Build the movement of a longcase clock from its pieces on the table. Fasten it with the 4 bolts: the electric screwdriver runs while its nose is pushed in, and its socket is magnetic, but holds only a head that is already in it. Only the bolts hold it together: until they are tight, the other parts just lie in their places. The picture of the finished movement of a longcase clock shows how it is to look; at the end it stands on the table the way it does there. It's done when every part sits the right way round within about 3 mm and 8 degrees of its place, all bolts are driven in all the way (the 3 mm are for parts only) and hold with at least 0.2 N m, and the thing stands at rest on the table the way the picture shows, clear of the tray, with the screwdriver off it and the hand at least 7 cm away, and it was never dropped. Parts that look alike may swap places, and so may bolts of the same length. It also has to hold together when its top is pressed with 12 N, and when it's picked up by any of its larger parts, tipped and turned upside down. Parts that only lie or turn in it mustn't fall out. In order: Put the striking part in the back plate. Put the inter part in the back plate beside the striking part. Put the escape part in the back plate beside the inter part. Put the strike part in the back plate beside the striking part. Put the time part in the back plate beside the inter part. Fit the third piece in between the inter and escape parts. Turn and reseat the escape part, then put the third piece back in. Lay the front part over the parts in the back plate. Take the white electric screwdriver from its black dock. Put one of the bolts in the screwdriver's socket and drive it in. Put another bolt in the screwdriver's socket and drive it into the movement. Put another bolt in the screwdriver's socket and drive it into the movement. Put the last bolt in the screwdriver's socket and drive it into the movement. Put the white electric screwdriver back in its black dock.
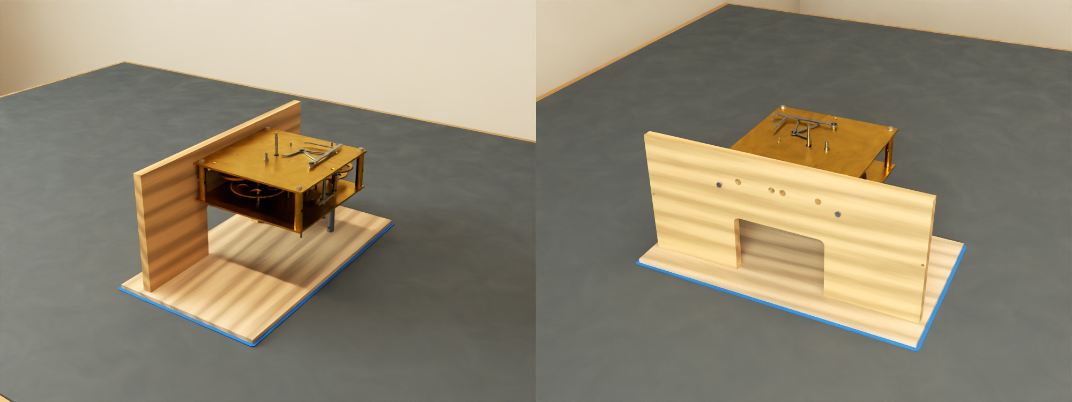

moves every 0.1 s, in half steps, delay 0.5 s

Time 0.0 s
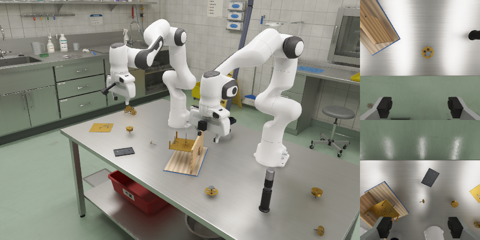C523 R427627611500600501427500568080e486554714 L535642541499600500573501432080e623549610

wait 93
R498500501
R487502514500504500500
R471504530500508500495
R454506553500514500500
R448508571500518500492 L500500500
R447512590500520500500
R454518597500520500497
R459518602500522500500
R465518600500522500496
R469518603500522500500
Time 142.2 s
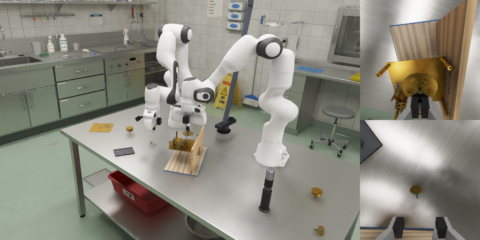C523 R464691659501600500522499597044e494551722 L517672628499600499593501464003e612551619

L500516500498500501500
L500510500
L500504500498500501500
hold
hold
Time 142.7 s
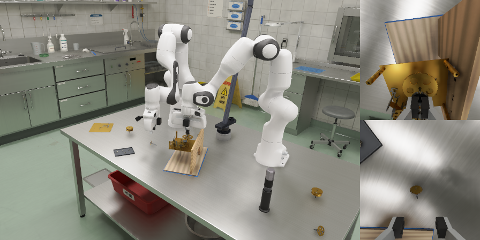C523 R464691659501600500522499597044e494551722 L517677627498600495593500464003e608553618

hold
hold
hold
hold
hold
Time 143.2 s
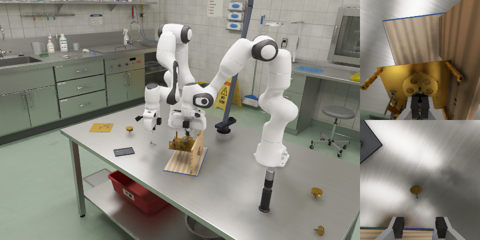C523 R464691659501600500522499597044e494551722 L517679627498600494593500464003e606553617

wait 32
L500500500500502500500
L500502500
L500504500
L499504498
hold
L500502500
hold
L500502500
L500502500
hold
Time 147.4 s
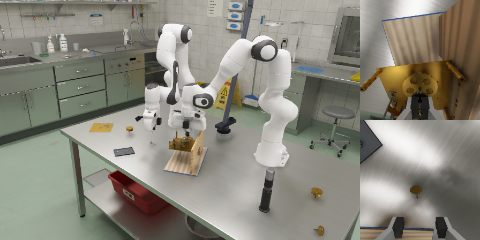C523 R464691659501600500522499597044e494551722 L517680627497600494593500463003e605554617

hold
hold
hold
hold
hold
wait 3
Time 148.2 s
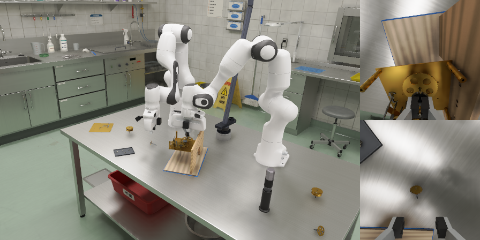C523 R464691659501600500522499597044e494551722 L517680627497600494593500463003e605554617

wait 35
L500500500
L502498499
hold
hold
hold
hold
L500502500
hold
L500502500
hold
L500502500
L500502500
L500502500499500498500
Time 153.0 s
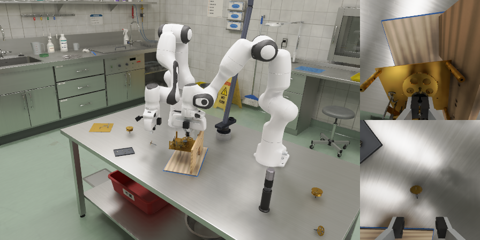C523 R464691659501600500522499597044e494551722 L517680627497600494593500463003e605554617

L500502500
L500502500501500497500
L500502500504500500500
hold
L500500500502500503500
L500500500498500505500
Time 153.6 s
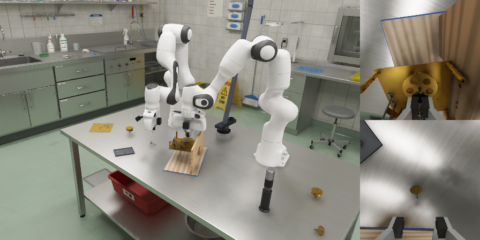C523 R464691659501600500522499597044e494551722 L517681627498600494593500463003e605554617

L500502500496500505500
L500502500496500500500
L500500500496500498500
L500500500497500495500
L500502500501500497500
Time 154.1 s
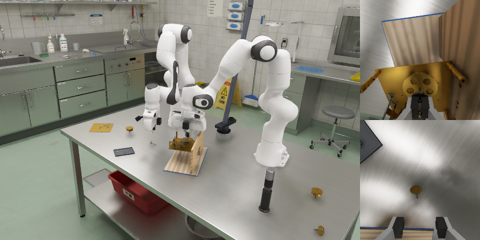C523 R464691659501600500522499597044e494551722 L517681627498600496593500463003e605554616

L500502500504500500500
hold
L502500499
hold
L500500500
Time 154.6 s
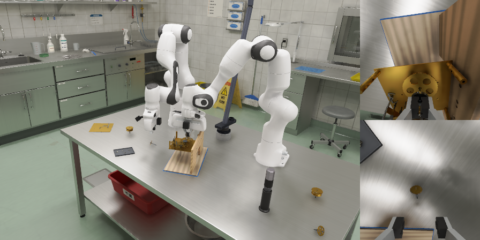C523 R464691659501600500522499597044e494551722 L517681627498600492593499463003e605554617

hold
hold
hold
hold
hold
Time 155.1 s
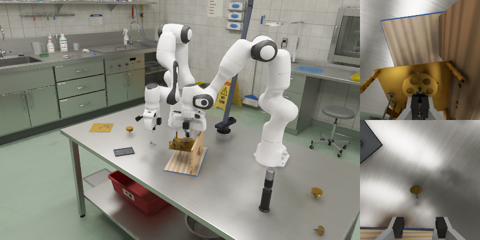C523 R464691659501600500522499597044e494551722 L517681627498600494593500463003e605554617

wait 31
L499500498504500500500
L501500497511502499500
L500500496511502499500
hold
hold
hold
L500500500
hold
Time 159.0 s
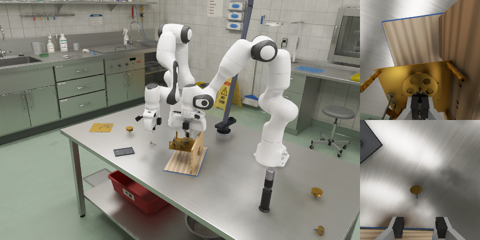C523 R464691659501600500522499597044e494551722 L517681627498600498593501463003e605554616

L499500498
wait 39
L499500498498500501500
L500500500494500501500
L501500502489504501500
L501500502491516500500
L501500502495530498500
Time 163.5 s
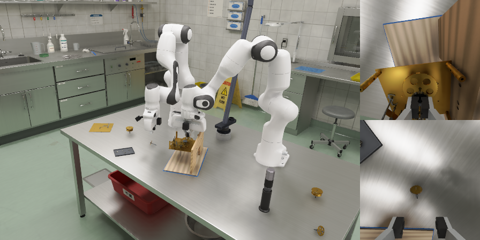C523 R464691659501600500522499597044e494551722 L517681627499600500593501462003e605554616

L500500500496542498500
L500500500498550497500
L502500499499560494500
L502500499499566494500
L500500500499570494500
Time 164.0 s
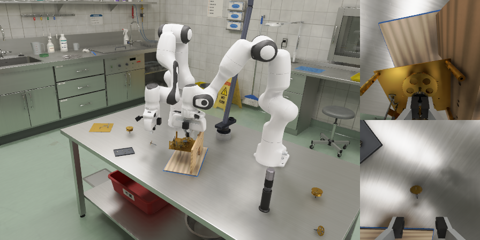C523 R464691659501600500522499597044e494551722 L517681627498600494589500455003e605554616

L500500500497570495500
L500500500497564495500
L502500499498554497500
L502500499500544496500
L500498500498536497500
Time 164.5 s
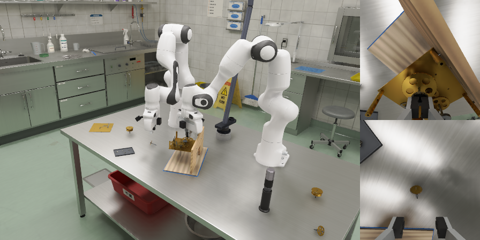C523 R464691659501600500522499597044e494551722 L517681627499600494554496416003e605554616

L500500500499526498500
L500500500499516498500
hold
L500500500500502500500
hold
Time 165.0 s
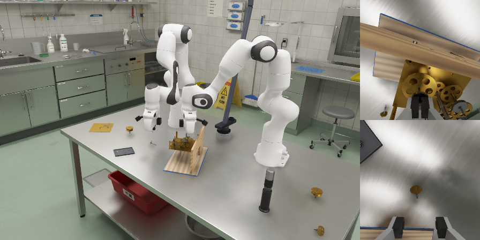C523 R464691659501600500522499597044e494551722 L517681627500600493504493400003e605554616

hold
hold
hold
hold
hold
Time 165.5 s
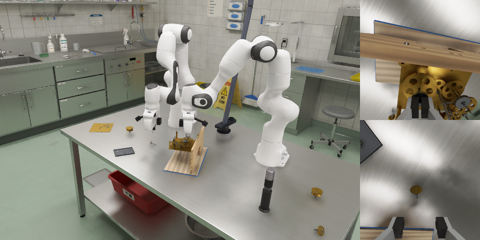C523 R464691659501600500522499597044e494551722 L517681627500600493493493401003e604554615

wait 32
L500500500502502499500
L499500498511504499500
L498500497516504500500
L498500497512502500500
hold
L499500498500500500500
hold
hold
hold
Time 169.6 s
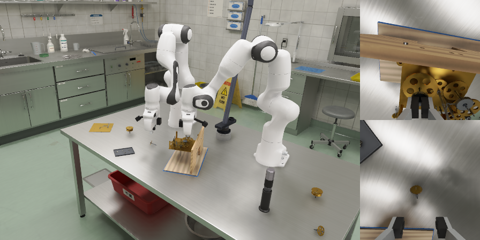C523 R464691659501600500522499597044e494551722 L517681626500600500490500400003e605554615

hold
L500500500
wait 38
L501498502494500501500
L501498502490502503500
L499498503489514501500
L500500500495528498500
L500500500498540497500
L500500500500548496500
L500500500500558496500
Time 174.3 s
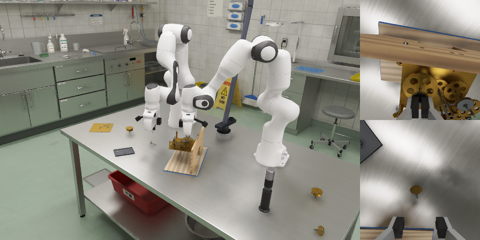C523 R464691659501600500522499597044e494551722 L517681626500600499490499400003e605554615

L500500500498566497500
L500500500497570495500
L499498498499570494500
L497498499499564494500
L498500501498556497500e498500505
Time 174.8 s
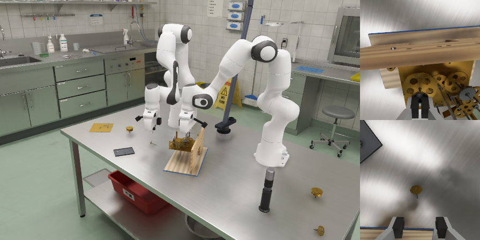C523 R464691659501600500522499597044e494551722 L517681627500600495463495407003e605554615

L500500500498546497500
L500500500499536498500
L500500500499526498500
L500500500499520498500
L500500500
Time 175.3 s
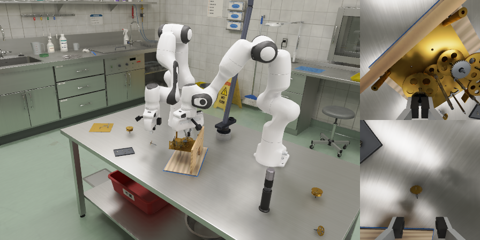C523 R464691659501600500522499597044e494551722 L516680626501600493415497447003e604554614

hold
L500500500500500500500
hold
hold
hold
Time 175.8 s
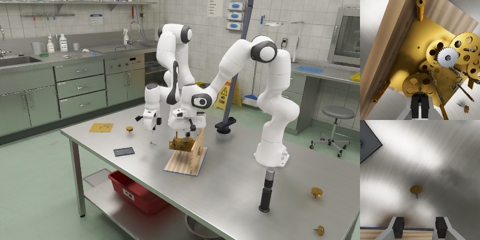C523 R464691659501600500522499597044e494551722 L516681626501600492403499477003e604554615

hold
L500500500500502500500
hold
hold
hold
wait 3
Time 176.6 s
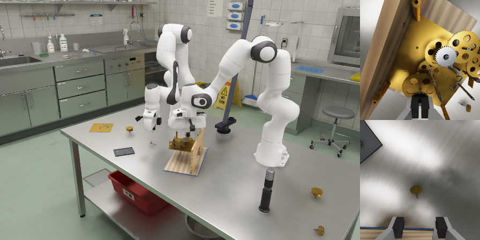C523 R464691659501600500522499597044e494551722 L516681626501600492402499479003e604554615

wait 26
L500500500502500499500
L501500497509500500500
L500500496516500500500
L500500496514500501500
hold
L499500498502500499500
hold
hold
L502500499
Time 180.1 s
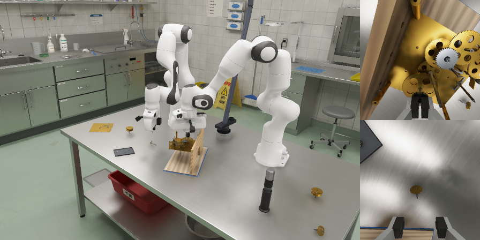C523 R464691659501600500522499597044e494551722 L516681626501600500402501479003e604554614

hold
hold
hold
hold
hold
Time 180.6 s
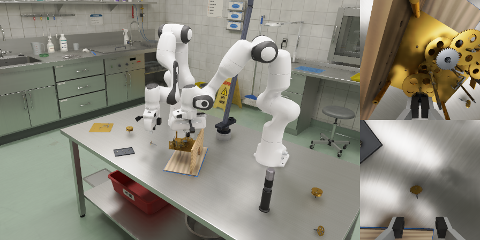C523 R464691659501600500522499597044e494551722 L516681626501600501402502479003e604554614

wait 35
L500500500498500501500
L499500503494500501500
L500500504489502501500
L500500504491514500500
L501500502495526498500
L501500502498538497500
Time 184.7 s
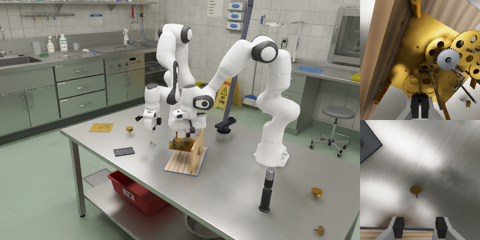C523 R464691659501600500522499597044e494551722 L517681626501600501402502479003e605554614

L500498500498546497500
L498498501498556497500
L497500499499564494500
L498500501499570494500
L500500500499570494500
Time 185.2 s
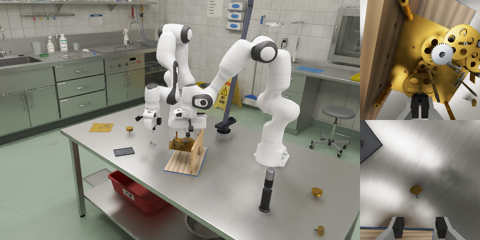C523 R464691659501600500522499597044e494551722 L517681627501600495400500492003e604554614

L500500500500564496500
L500500500500556496500
L498498501498546497500
L498498501498538497500
L498500501499528498500
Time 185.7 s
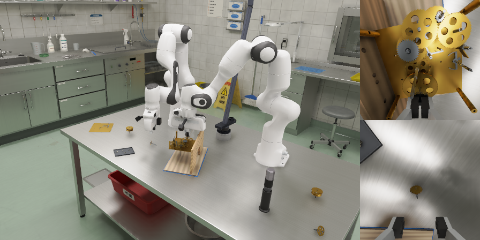C523 R464691659501600500522499597044e494551722 L516681627502600493413505548003e604554614

L500500500500520500500
L500500500500510500500
hold
hold
L500500500500500500500
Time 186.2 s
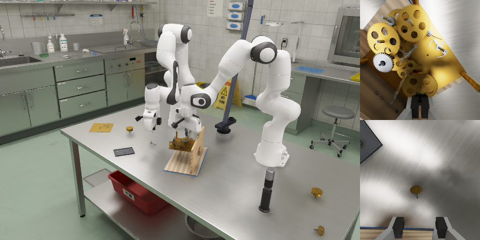C523 R464691659501600500522499597044e494551722 L516681627502600491443509582003e604554613

hold
L500500500500502500500
hold
hold
hold
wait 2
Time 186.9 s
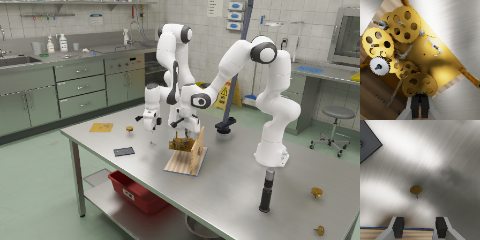C523 R464691659501600500522499597044e494551722 L516681627501600491449509586003e604554613

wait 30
L500500500504500500500
L500500496513502499500
L501500493516502500500
L500498496510502501500
hold
L499500498500500500500
hold
hold
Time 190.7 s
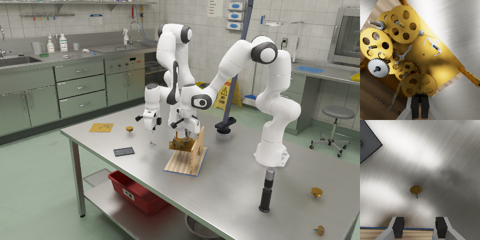C523 R464691659501600500522499597044e494551722 L516681627501600497451504587003e604554612

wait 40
L501500497498500501500
L501500502493500504500
L502500503490502506500
L502500503491514505500
L501500502496526500500
L501500502499538498500
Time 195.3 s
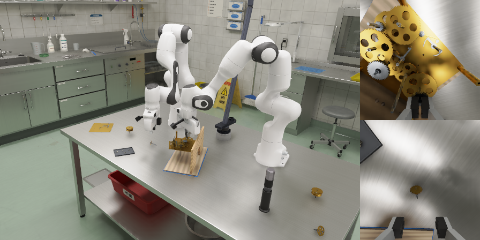C523 R464691659501600500522499597044e494551722 L516681626501600499451501587003e604554611

L501500502498548497500
L500500500498558497500
L498500501499566494500
L498500501499570494500
L501498502499572494500
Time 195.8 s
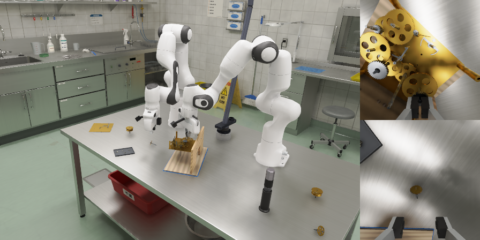C523 R464691659501600500522499597044e494551722 L516681627498600493460505591003e605554613

L501498502497566495500
L501500502497556495500
L500502500500546496500
L500500500500538496500
L500500500499528498500
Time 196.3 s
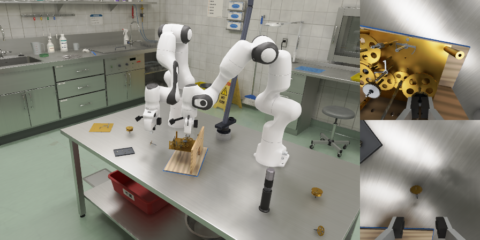C523 R464691659501600500522499597044e494551722 L516681627498600494515507599003e604554611

L500500500499518498500
hold
L500500500500502500500
hold
L500498500500502500500
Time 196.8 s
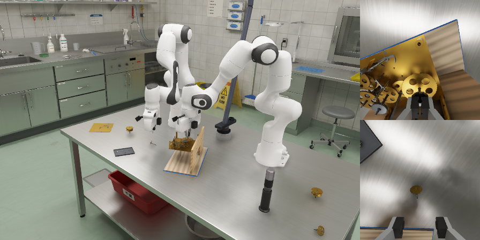C523 R464691659501600500522499597044e494551722 L516681628499600493561506579003e604555609

hold
hold
hold
hold
hold
